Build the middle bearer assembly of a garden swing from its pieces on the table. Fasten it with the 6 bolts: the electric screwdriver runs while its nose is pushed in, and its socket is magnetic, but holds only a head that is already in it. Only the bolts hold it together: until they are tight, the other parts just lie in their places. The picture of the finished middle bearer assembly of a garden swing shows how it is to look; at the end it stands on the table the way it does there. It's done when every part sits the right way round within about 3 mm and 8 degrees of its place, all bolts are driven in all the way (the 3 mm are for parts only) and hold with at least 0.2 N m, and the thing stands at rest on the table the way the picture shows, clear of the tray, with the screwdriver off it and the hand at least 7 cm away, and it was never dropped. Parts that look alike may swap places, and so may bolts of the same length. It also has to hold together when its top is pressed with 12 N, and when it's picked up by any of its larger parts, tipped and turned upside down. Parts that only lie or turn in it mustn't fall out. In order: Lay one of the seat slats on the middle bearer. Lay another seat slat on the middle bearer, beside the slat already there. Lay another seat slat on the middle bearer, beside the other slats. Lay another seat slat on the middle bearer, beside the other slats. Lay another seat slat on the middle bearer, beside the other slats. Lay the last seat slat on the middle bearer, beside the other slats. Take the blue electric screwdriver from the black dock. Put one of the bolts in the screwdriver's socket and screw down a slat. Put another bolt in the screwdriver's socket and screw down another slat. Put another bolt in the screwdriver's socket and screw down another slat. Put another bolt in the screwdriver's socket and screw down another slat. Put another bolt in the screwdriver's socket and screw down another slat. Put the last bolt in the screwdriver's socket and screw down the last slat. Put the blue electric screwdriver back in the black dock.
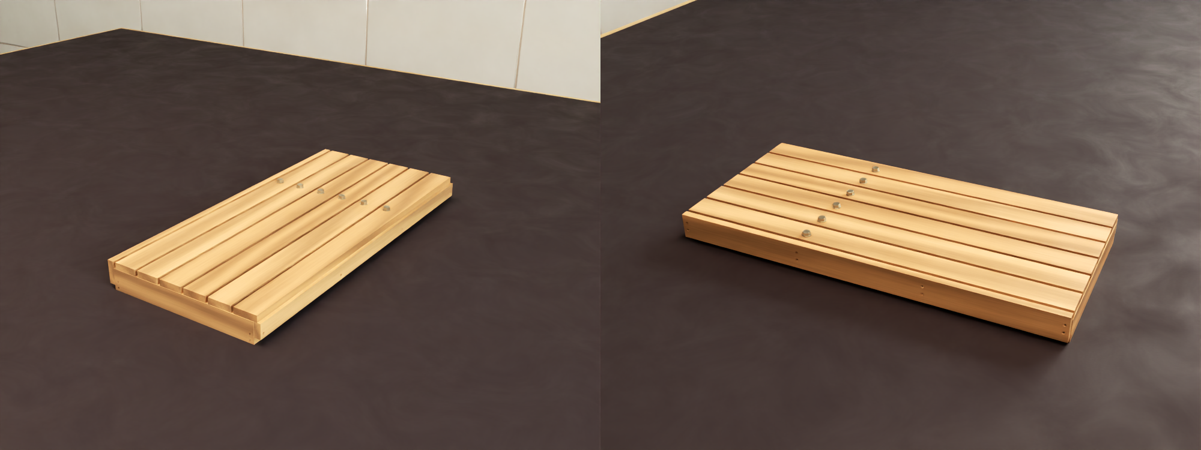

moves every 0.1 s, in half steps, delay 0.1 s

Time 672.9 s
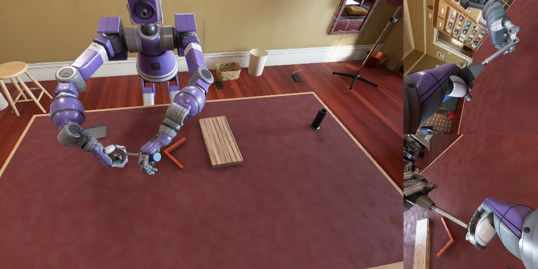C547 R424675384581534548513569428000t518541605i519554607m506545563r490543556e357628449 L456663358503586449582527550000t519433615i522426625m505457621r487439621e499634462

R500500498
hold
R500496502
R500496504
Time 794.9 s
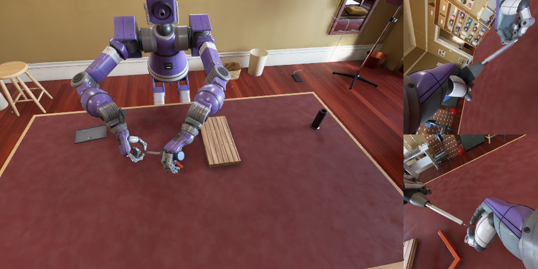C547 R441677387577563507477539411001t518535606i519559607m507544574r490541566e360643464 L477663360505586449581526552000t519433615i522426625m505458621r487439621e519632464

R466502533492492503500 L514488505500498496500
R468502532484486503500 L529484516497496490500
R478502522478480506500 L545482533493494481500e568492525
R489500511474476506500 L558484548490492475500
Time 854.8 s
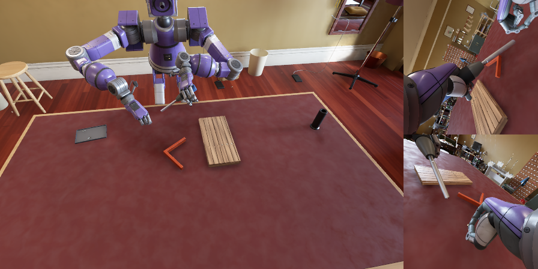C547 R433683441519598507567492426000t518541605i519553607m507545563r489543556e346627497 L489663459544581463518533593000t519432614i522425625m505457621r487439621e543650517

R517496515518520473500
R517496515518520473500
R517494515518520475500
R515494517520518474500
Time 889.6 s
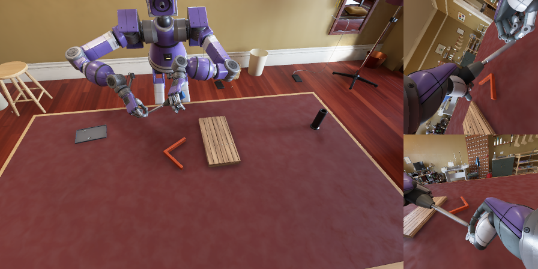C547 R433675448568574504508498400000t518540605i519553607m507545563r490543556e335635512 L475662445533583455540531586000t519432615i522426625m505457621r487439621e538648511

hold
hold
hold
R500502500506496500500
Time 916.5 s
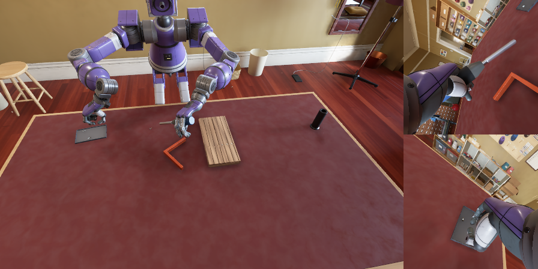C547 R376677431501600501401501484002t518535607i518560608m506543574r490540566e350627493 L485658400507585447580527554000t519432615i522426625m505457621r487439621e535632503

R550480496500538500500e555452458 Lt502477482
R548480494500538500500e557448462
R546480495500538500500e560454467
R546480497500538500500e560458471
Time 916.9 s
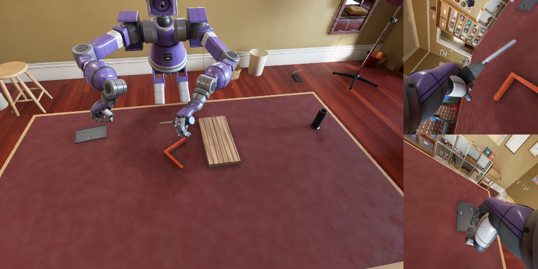C547 R386672430500600500401500514002t518535607i518560608m506543574r490540566e362618484 L485658400507585448580526554000t519432615i522426625m505457621r487439621e535631503

R544482499500536500500e557464478 L500498502
R538482499500530500500e549472482
R530484498500522500500
R516494499e522492494
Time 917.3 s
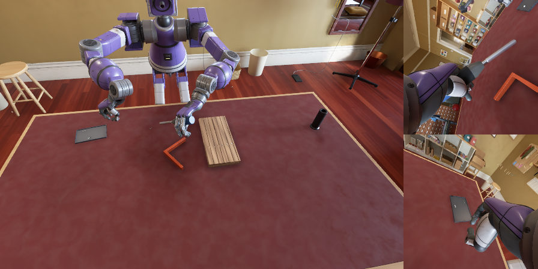C547 R396669429500600500408500538002t518535607i518560608m506543574r490540566e375610479 L485659400507585448580526554000t519432615i522426625m505457621r487439621e535631503

hold
hold
hold
hold
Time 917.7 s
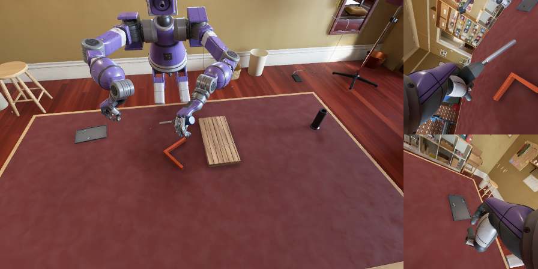C547 R397668429500600500409500540002t518535607i518560608m506543574r490540566e378609478 L485658400507585448580526554000t519432615i522426625m505457621r487439621e535631503

B500501500
R500498502500502500500 B500504498
B500507496
R502500500 B500511495
B500515493
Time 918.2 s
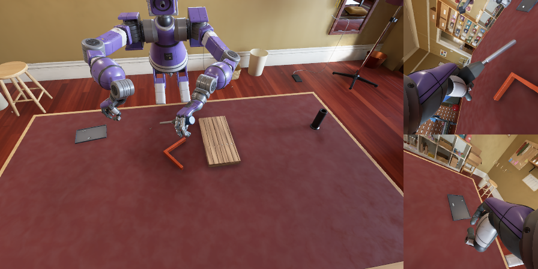C547 R397668430500600500409500542002t518535607i518560608m506543574r490540566e378609479 L486658400507585448580526553000t519432615i522426625m505457621r487439621e536631502

B500519491
B500523489
B500526488
B500528487
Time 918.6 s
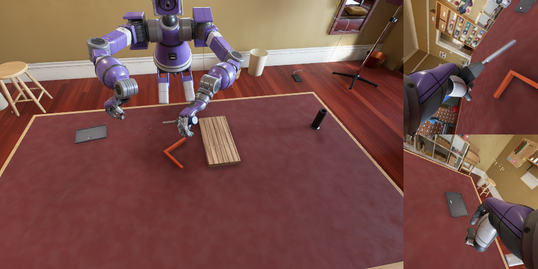C547 R401668432500600500410500544002t518535607i518560608m506543574r490540566e384609482 L489658400506585447582526551000t519432615i522426625m505457621r487439621e542631501

B500530486
B501532485
B501534484
B500536483
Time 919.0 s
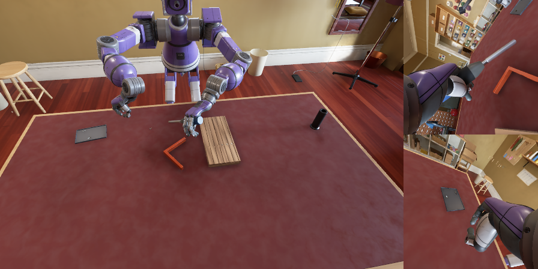C547 R408668436500600500412500548002t518535607i518560608m506543574r490540566e393609486 L494658400503585447584526548000t519432615i522426625m505457621r487439621e552631499

Lt503477482 B500537482
B501538482
B501537483
B500538483
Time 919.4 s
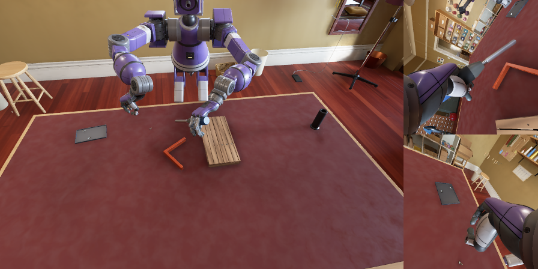C547 R417668440500600500415500553002t518535607i518560608m506543574r490540566e404609491 L501658400500585447586527543000t519432615i522426625m505457621r487439621e563631495

B500537483
B500535483
B501533484
B501532485
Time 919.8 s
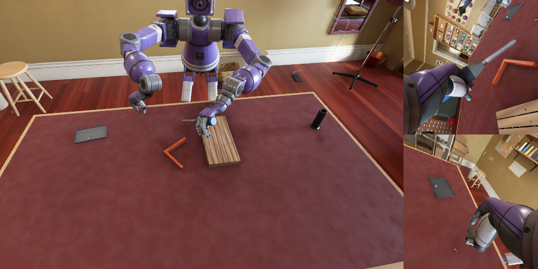C547 R426668444500600500418500557002t518535607i518560608m506543574r490540566e416609496 L507658400497585447588527538000t519432615i522426625m505457621r487439621e575631491

B500530486
B500528487
B500524488
B500521489
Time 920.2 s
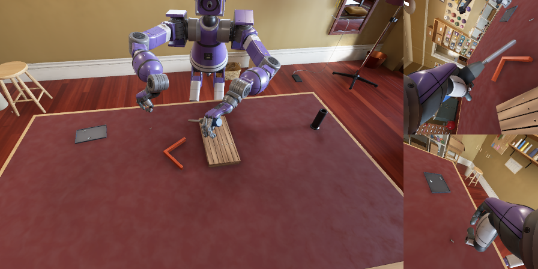C547 R433668447500600500420500561002t518535607i518560608m506543574r490540566e425609499 L513658399495585447590527535000t519432615i522426625m505457621r487439621e584631488

Lm500506496 B500518492
B500515494
B500511495
B500506497
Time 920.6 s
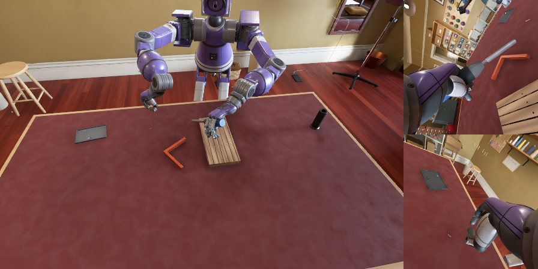C547 R438668448500600500422500563002t518535607i518560608m506543574r490540566e431609501 L516658398494585447591527532000t519432615i522426625m505458620r487439621e589631485

hold
Lm500505498
hold
hold
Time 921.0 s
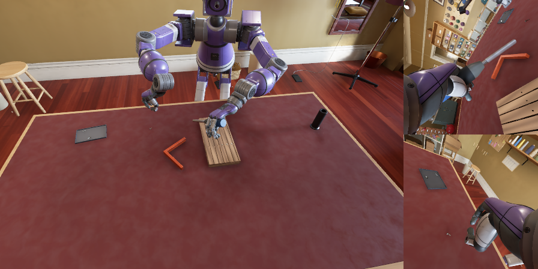C547 R438668449500600500422500563002t518535607i518560608m506543574r490540566e432609501 L516658398493585447591527531000t519432615i522426625m505458620r487439621e590631485

hold
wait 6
R500502500
R500514502e502498500 L500506502
R498528502e504498498 L500514502
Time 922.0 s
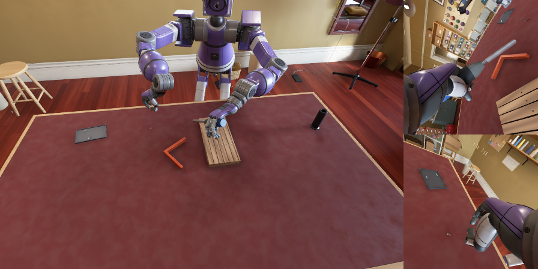C547 R438668449500600500422500563002t518535607i518560608m506543574r490540566e432609501 L516658398493585447591527532000t519432615i522426625m505458621r487439621e590631485

R498548502e508502495 L500518502
R496566502 L500516502
R498572504500502500500e506528494 L500504500
R500574506
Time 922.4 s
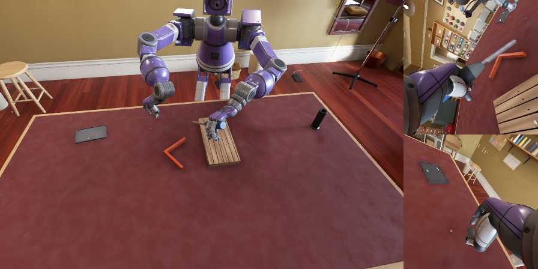C547 R438680449500600500423500563002t518535607i518560608m506543574r490540566e433611500 L516662398493585447591527531000t519432615i522426625m505458621r487439621e590632485

R500552504
R498530502498500500500
R498518502
hold
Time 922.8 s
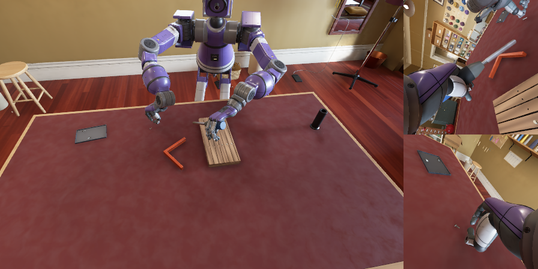C547 R438691450500600500423500564002t518535607i518560608m506543574r490540566e434617499 L516662398493585447591527532000t519432615i522426625m505458621r487439621e591634485

hold
Lt502477482
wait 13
R496504496500498500500
R491512491500496500500
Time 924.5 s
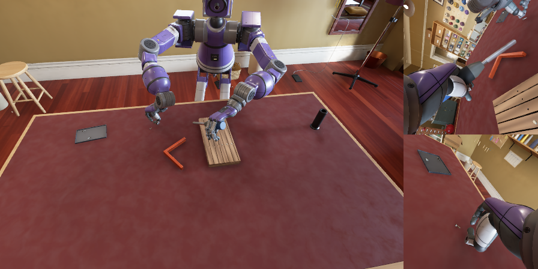C547 R437691450500600500423500564002t518535607i518560608m506543574r490540566e434617499 L516662398493585447591527532000t519432615i522426625m505458621r487439621e591634485

R487520485500492498500
R487524483500492498500
R489522487500494500500 Lt503477482
R496520494
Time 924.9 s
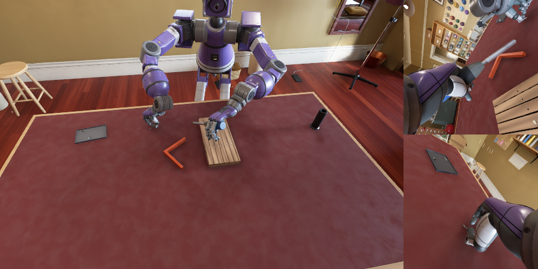C547 R435696446501600500420501560002t518535607i518560608m506543574r490540566e436620498 L516662398494585447591526532000t519432615i522426625m505458621r487439621e591634485

R498520498 Li499511498
R500514500
R500510500 Li499510499
R500510500
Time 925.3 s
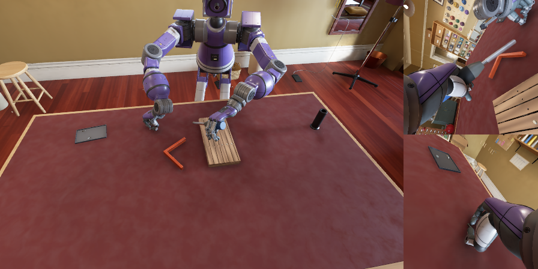C547 R434699446500600500419500559002t518535607i518560607m506543574r490540566e438623498 L516662398493585447591527532000t519432615i521426625m505458621r487439621e591634485

R502510500
hold
Li500511498
Rt500503499i500498500m500500499r500500499
Rt501505498i501496499m500500497r500500497
Rt501506497i501495498 Li499510499
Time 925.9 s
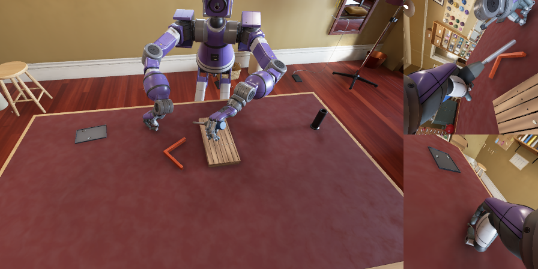C547 R434699446500600500419500559001t517535606i518560607m506543574r490540566e438623497 L516662398493585447591527531000t519432615i522426625m505458621r487439621e591634485

Rm500500497r500500497
Rt500502499i500498500m500500497r500500497
Rt500501500m500500497r500500497
Ri500498501m500500497r500500497
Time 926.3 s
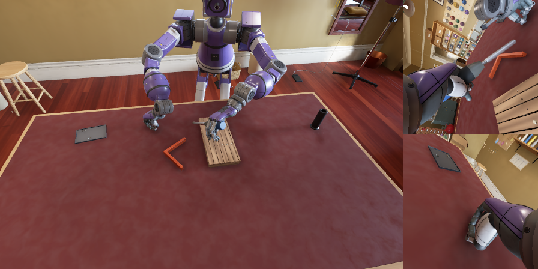C547 R434700446500600500419500559000t518541603i519556604m507543570r490540562e438623498 L516662398493585447591527531000t519432615i521426625m505458621r487439621e591634485

Rt500502500m500500497r500501497 Lm500505498
Ri500498501m500500497
Rm500500497r500501498 Lm500506497
Rt500501500m500501498r500501498 Lt502477482m500508495
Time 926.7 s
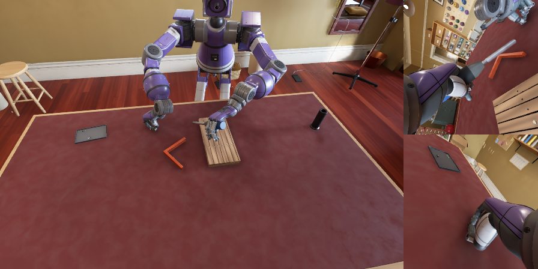C547 R434700446500600500419500559000t518541604i519555605m507543566r490541558e438623498 L516662398493585447591527531000t519432615i521426625m506457622r487439621e591634485

Rt500503499i500497500m500501498
Rr500501499 Lm500505497
R502504500m500501499 Lm500503499
hold
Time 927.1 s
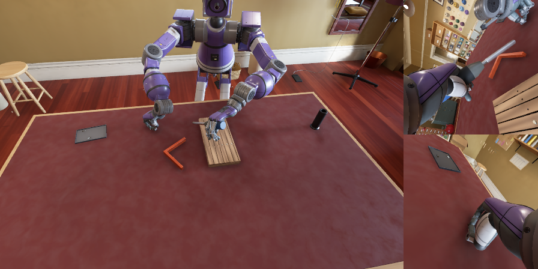C547 R434700446500600500419500559000t518541604i519555605m507544563r490542556e438623497 L516662398493585447591527531000t519432615i521426625m505459620r487439621e591634485

R502506500 Lm500507497
Rt500504498 Lm499509495
R502504500 Lm500508495
R504502500 Lm500505498
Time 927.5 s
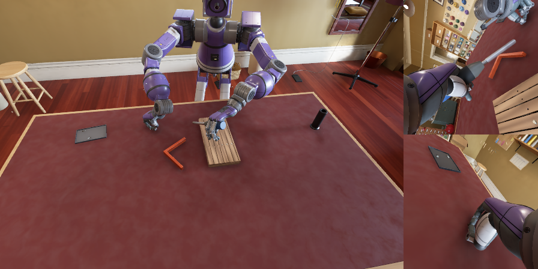C547 R434700446500600500419500559000t518541605i519555605m507545563r490543556e438623498 L516662398493585447591527531000t519432614i521426625m505458621r487439621e591634485

R504498500i500496499 Lm500503499
R502494498 Lt502477483
R500486500i501496499 Lm500508496
R500480502t501505497 Lm499509494
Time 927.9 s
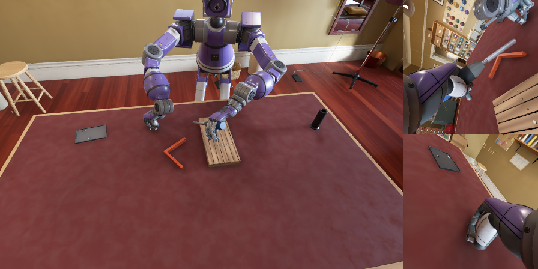C547 R435699446500600500419500559000t518541605i519555606m507545563r490543556e438623497 L516662398493585447591527532000t520432615i521426625m506457622r487439621e591634485

R498478502 Lm500508495
R496476502t500504498i500497499 Lt502476481m500504498
R496484500 Li500510499m500502500
R502504500 Lm500503499
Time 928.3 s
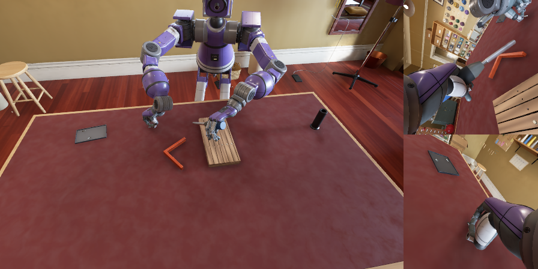C547 R434694446500600500419500559000t518542604i519553606m507545563r490543556e436620498 L516662398493585447591527532000t518433615i521426625m505459620r487439621e591634485

Lt502477482m500506497
Li500511498m501504498
hold
Lm500507496
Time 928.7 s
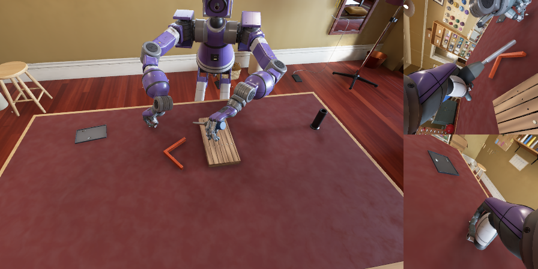C547 R435695446500600500419500559000t517542605i519553606m507545563r490543556e437621498 L516662398493585447591527532000t518432614i521426625m505457622r487439621e591634485

Li500510499m499509494
R498498500 Lm500509495
R496492498 Lm500505498
R496490498 Lm500503500
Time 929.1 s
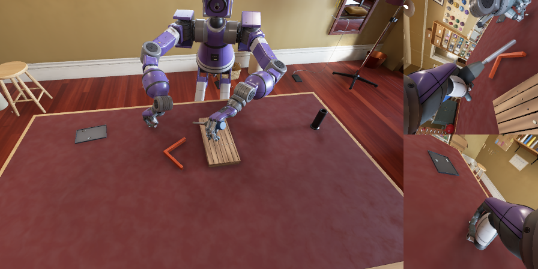C547 R434695446500600500419500559000t517542605i519553606m507545563r490543556e436620498 L516662398493585447591527532000t518432614i522426625m505459620r487439621e591634485

hold
Lm500505497
hold
Lm500507496
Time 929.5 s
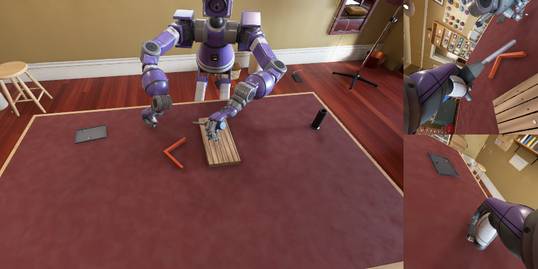C547 R434693446500600500419500559000t517542605i519553606m507545563r490543556e436620498 L516662398493585447591527532000t518432614i522426625m505457622r487439621e591634485

Lm500508496
hold
Lm500506497
Lm500504498
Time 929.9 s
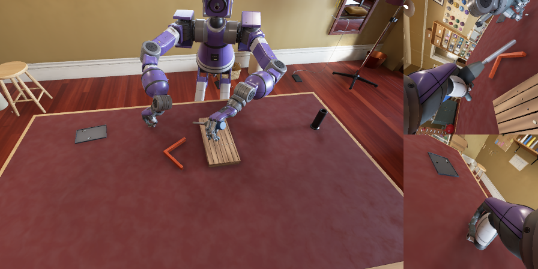C547 R434693446500600500419500559000t517542605i519553606m507545563r490543556e436620498 L516662398493585447591527532000t518432614i522426625m505458621r487439621e591634485

hold
Lm500507496
Lm499510494
Lt501478483m500509495
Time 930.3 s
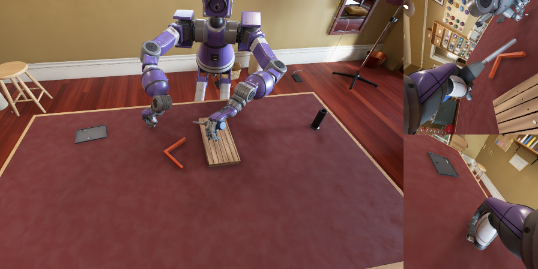C547 R434694446500600500419500559000t517542605i519553606m507545563r490543556e436620498 L516662398493585447591527532000t520432614i522426625m506457622r487439621e591634485

Lm500505498
Lm500503499
hold
Lm500507496
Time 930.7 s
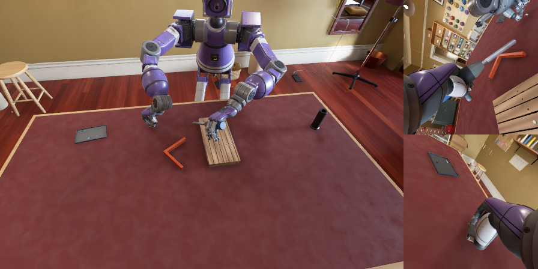C547 R434694446500600500419500559000t517542605i519553606m507545563r490543556e436620498 L516662398493585447591527532000t519432614i522426625m505458621r487439621e591634485

Lm499510494
Lm500509495
Lm500505498
Lm500503499
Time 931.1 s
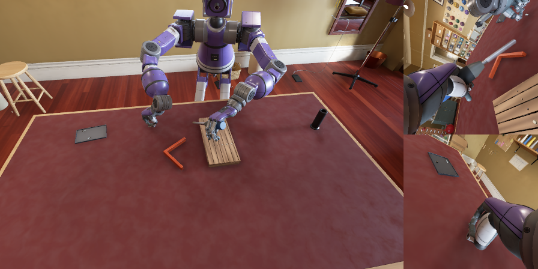C547 R434694446500600500419500559000t517542605i519553606m507545563r490543556e436620498 L516662398493585447591527532000t519432614i522426625m505459620r487439621e591634485

hold
Lm500507496
Lm500509494
Lm500509495
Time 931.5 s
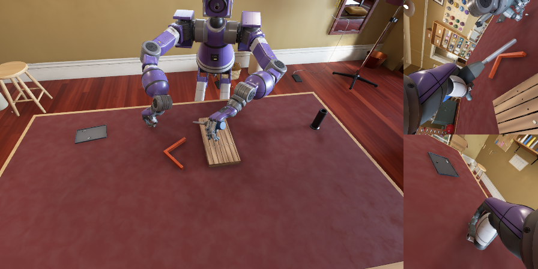C547 R434694446500600500419500559000t517542605i519553606m507545563r490543556e436620498 L516662398493585447591527532000t520432614i522426625m506457622r487439621e591634485

Lt501478483m500504498
Lm500501500
Lm500503499
Lm500506497
